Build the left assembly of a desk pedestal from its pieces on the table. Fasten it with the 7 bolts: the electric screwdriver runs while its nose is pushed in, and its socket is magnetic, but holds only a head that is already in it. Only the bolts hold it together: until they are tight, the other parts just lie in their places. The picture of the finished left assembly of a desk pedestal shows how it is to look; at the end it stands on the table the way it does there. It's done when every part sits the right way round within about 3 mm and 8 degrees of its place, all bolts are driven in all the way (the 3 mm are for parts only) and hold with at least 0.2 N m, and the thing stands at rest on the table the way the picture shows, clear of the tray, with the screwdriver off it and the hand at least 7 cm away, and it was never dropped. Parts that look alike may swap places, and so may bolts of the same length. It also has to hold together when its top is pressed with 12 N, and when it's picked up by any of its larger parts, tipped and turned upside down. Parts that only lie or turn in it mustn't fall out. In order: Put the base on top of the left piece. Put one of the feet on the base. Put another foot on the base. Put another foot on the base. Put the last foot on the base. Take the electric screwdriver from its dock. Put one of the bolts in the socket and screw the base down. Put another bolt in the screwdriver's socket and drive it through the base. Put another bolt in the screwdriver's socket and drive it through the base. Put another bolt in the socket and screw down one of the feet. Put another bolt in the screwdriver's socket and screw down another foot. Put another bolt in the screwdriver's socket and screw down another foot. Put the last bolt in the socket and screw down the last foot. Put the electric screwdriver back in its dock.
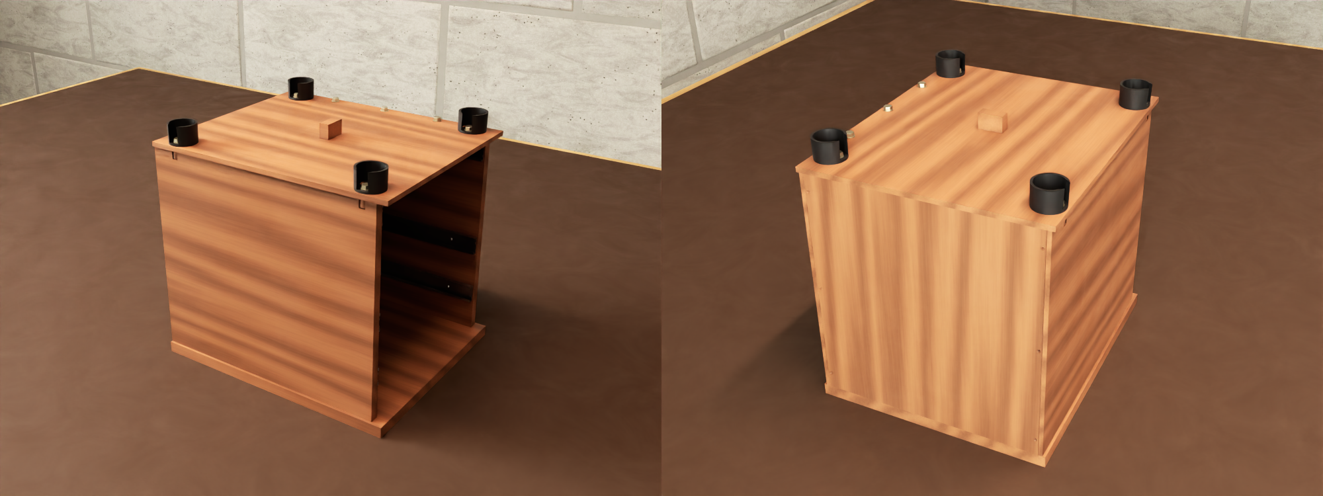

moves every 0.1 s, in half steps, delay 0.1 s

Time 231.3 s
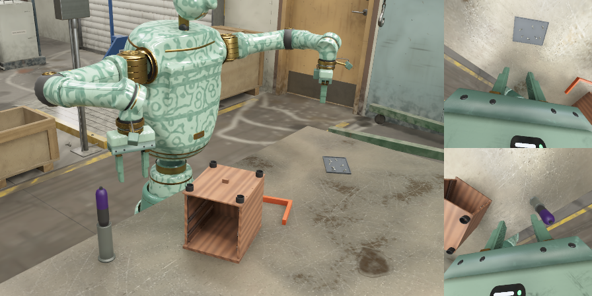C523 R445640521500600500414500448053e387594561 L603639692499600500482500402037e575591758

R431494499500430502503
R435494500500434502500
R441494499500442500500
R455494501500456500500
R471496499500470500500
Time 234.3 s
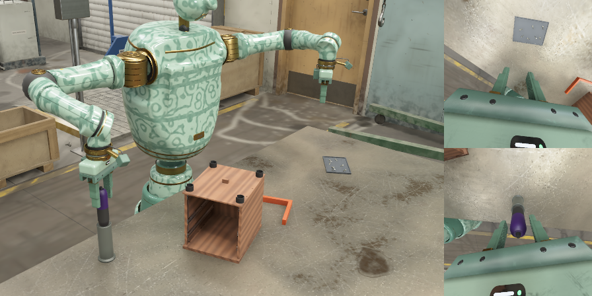C523 R426659520499600500466500406046e375595570 L603639692500600500482500402037e575592758

R500524500500500500503
R500510500
R500502500500500498495
hold
hold
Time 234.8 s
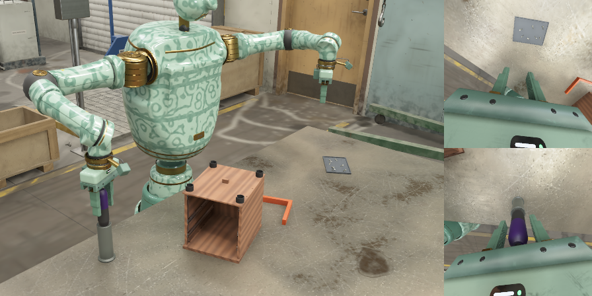C523 R426664520500600500466500406044e376596570 L603639691500600500482500402037e575592758

R500500500500500500460
R500500500500500500460
R500500500498500500490
R500500500498500500490
R500500500500500500490
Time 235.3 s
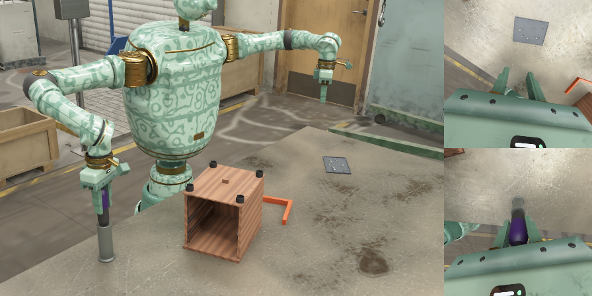C523 R426664520500600499466499406031e375596570 L603639692500600500482500402037e575592758

hold
hold
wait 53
R500496500 L500504500500500500503
R500486500 L501512496
R500468500 L504528491500500500490
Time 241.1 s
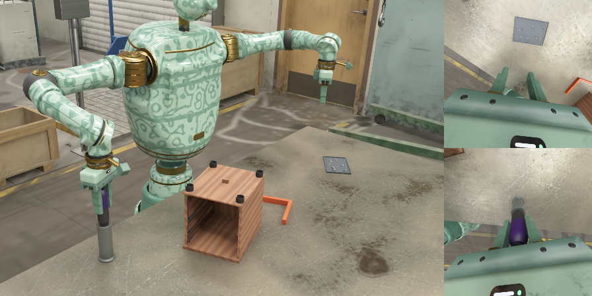C523 R426663520500600500466500406031e376596570 L603640691500600500482500402040e575592758

R500444500 L507548484
R498428500 L508570480500498500493
R500416500 L509590474
R502410502 L511602471500500498493
R502408502e507500493 L513604471498500498500
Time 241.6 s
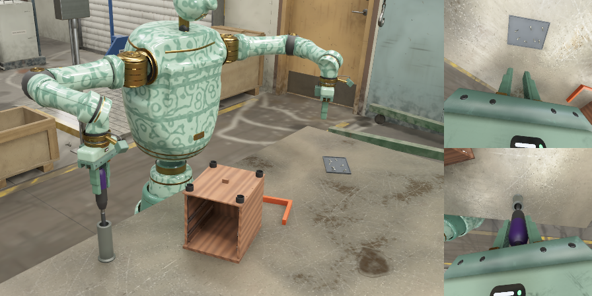C523 R426646520500600500465500406031e375594571 L605657686499600500483500402015e577596753

R509414506 L515596475498498498495e511530463
R523422516e517496484 L513584475
R539432525 L512564479
R556446536 L508546488
R572452545 L507524493
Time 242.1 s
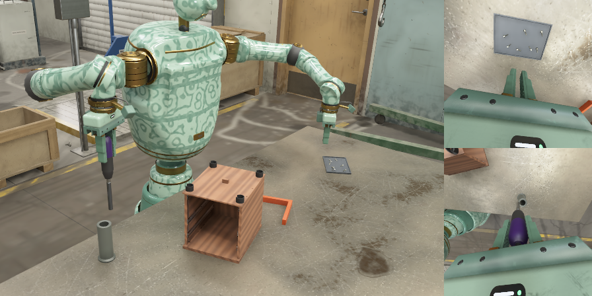C523 R432626524500600500465500406031e378593568 L609679679499600500483500401010e581605744

R577460552 L502510498
R580464556e547490469 L500502500500500500503
R582466557
R583464559 L500500500500500500496
R582464557e563480469
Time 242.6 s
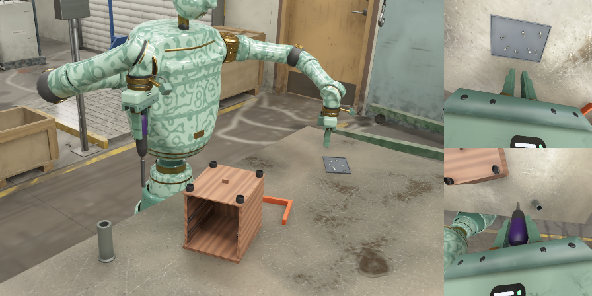C523 R453616538500600500465500406031e389592560 L609682679499600500484500401013e581606742

R582460553e566466473 Le500500502
R582460553e569456476
R584464555e574458482 L498502502e503508506
R588468554e577454485
R584480555 Le500506502
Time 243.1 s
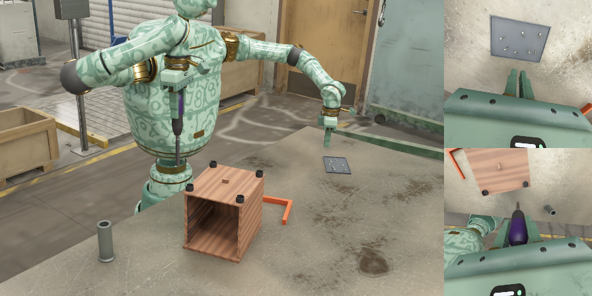C523 R475607552500600500465500406031e408583553 L609682679499600500484500401007e581605742

R587484559e586476491
R583494559
R586490557
R586492557
R587492559
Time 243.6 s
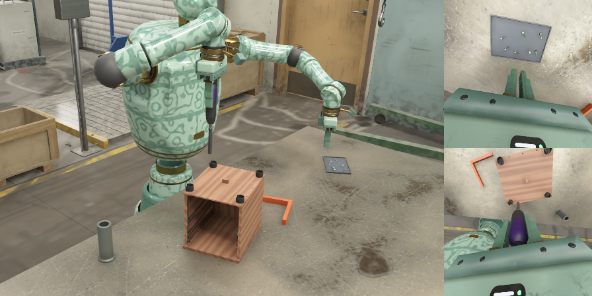C523 R498604567500600500465500406031e431577551 L610682679500600500484500401007e581606742

R587492559
R586496557
R584496553
R572496547
R554494538
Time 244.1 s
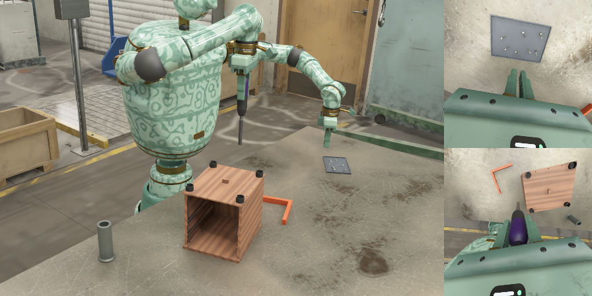C523 R520603582499600500465500406031e456574557 L610682679499600500484500401007e581606742

R536496526e540504519
R519498513 Le500498500
hold
R500496502
hold
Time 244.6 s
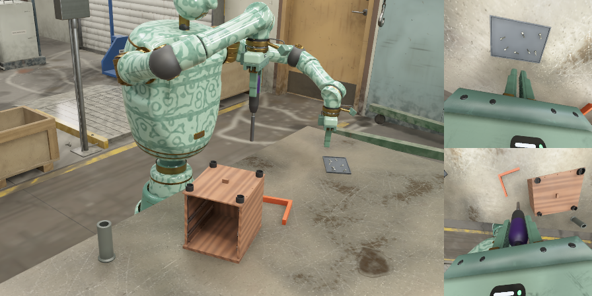C523 R527602587500600500465500406031e465573561 L610682678499600500484500401007e581606742

hold
hold
hold
R498496500
hold
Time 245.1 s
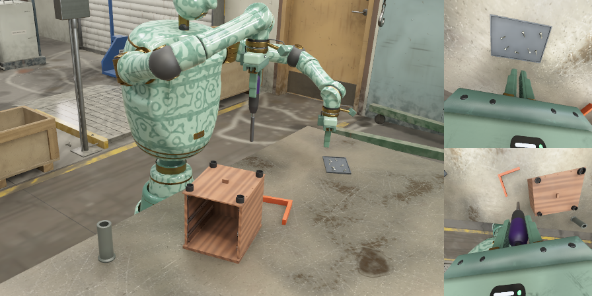C523 R527603587500600500465500406031e465574561 L610682679499600500484500401007e581606742

hold
hold
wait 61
L500500500500498500500
L504502499500494500500
L510506498500486500500
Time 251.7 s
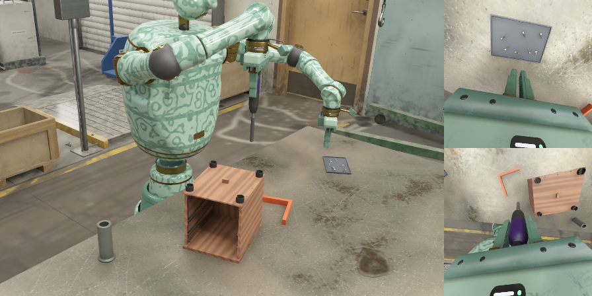C523 R527603587500600500465500406031e465574561 L610682679499600500485500401007e581606742

L518512497500474500500
L527518495500462500500
L533524492500452500500
L539528488500446498500
L538528486500446498500
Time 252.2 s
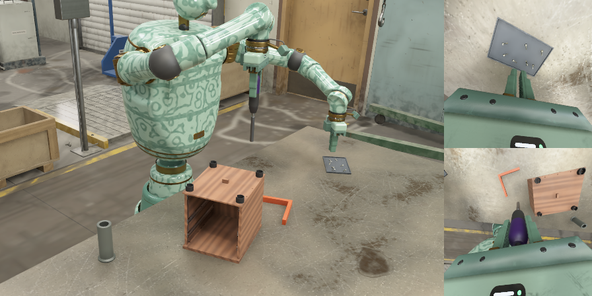C523 R527603587500600500465500406031e465574561 L617687677499600500517500401007e581609738

L534528487500448498500
L527526491500458498500
L522524496500470498500
L512518500500484500500
L504512499500494500500
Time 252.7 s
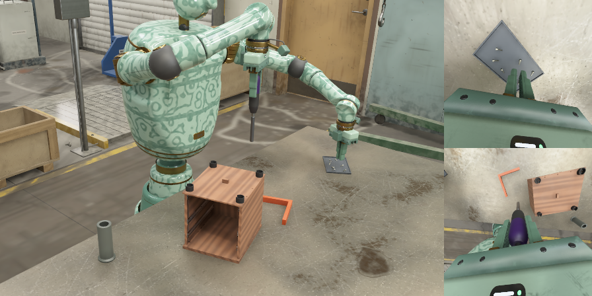C523 R527603587500600500465500406031e465574561 L624694675499600500552500415007e582615729

hold
hold
hold
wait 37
L500500502
L500504502500502500500
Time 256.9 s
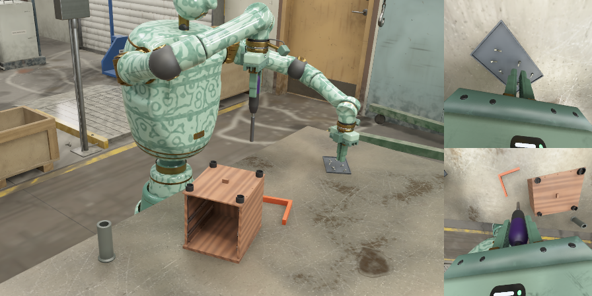C523 R527603587500600500465500406031e465574561 L625695674499600500553500415007e582616728

L500506500
L500508500500504500500
L500510502
L501510504500504498500
L503508504500504498500
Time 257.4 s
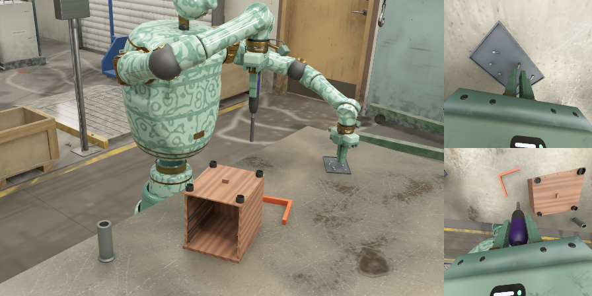C523 R527603587500600500465500406031e465574561 L625698675499600500551500414007e581617727

L501508504500504500500
L500508502
L500508502
L500508502
L498508500
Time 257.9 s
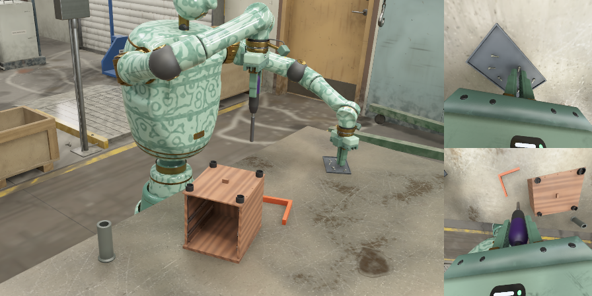C523 R527603587500600500465500406031e465574561 L625700675499600500549500413007e581618726

L498508500
L498506500
L498504502
L500504502
L500504500
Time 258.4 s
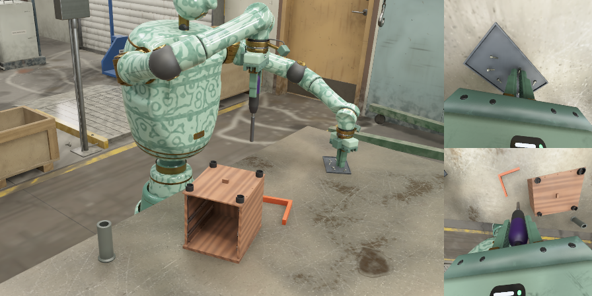C523 R527603587500600500465500406031e465574561 L625702675499600500549500413007e581619726

L500504500
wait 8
L500502500
L500500498
hold
L500500500498502500493
hold
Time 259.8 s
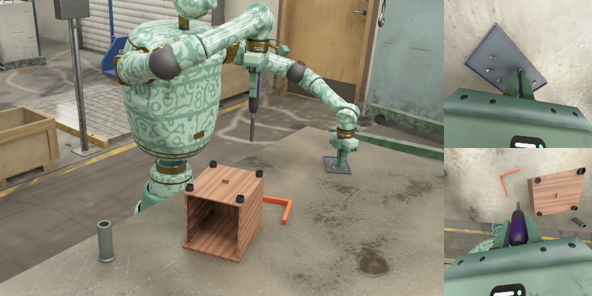C523 R527603587500600500465500406031e465574561 L625702675499600500549500413007e581619725

L498500500500500500500
hold
hold
hold
hold
hold
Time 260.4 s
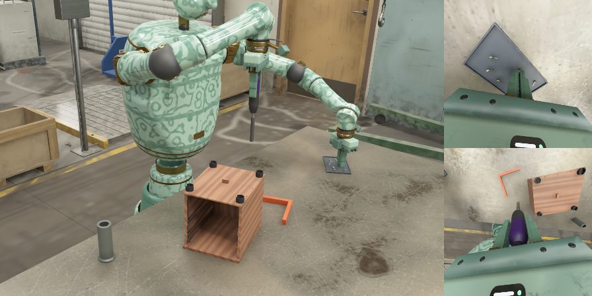C523 R527603587500600500465500406031e465574561 L625702675499600500549500413002e581619725

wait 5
L500496500500500500508
L500492502
L498482500498502500500
L493472497496506501508
L481466487493514503500
L468462474487526509500
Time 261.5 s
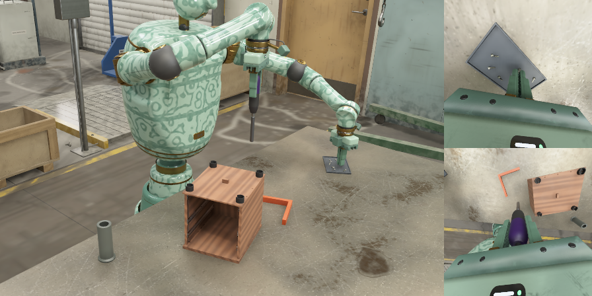C523 R527603587500600500465500406031e465574561 L625699675499600498547499412003e581617727

L453462458482540512500
L439466447476550513500
L431468440470556512500
L429468440465558511500
L429466440463558509500
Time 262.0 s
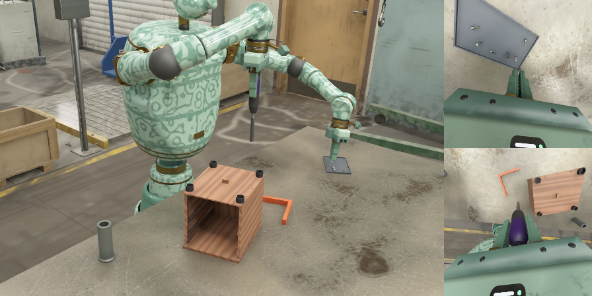C523 R527603587500600500465500406031e465574561 L612690663487598483512484402003e581615731

L431466438460556506500
L431468438458556504500
L431468438456554502500
L431464438453552499500
L431464438452550495500
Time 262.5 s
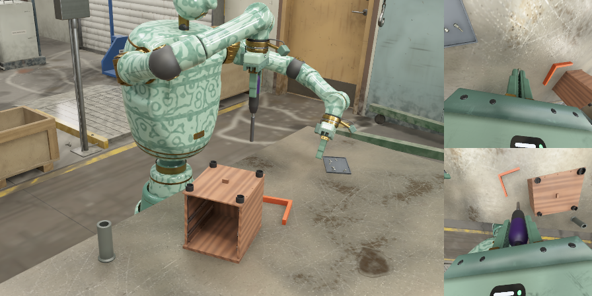C523 R527603587500600500465500406031e465574561 L594681647468586461465451420003e580617733

L429464438449548491500
L429464438449546490500
L429462438447544490500
L431462438445540488500
L431462440442536485500
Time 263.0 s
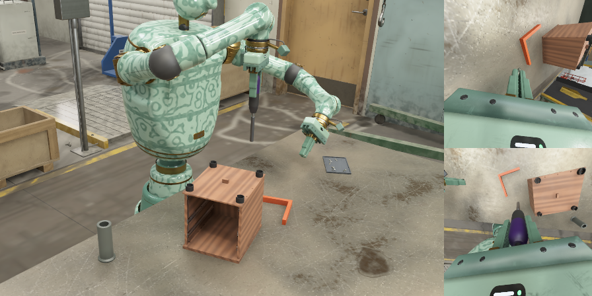C523 R527603587500600500465500406031e465574561 L576671630453567443435430471003e579624730

L432464442442532483500
L430464442441532481500
L432462444441528481500
L432460444439524479500
L430458442437520478500
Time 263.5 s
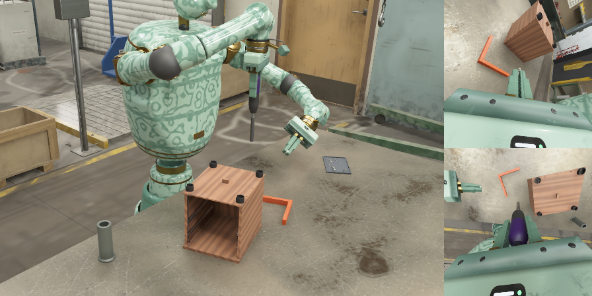C523 R527603587500600500465500406031e465574561 L558661615442542430424442528003e574634724

L432458442437518478500
L434458442439514477500
L440464444445510478500
L441474448454506482500
L448484455467504488500
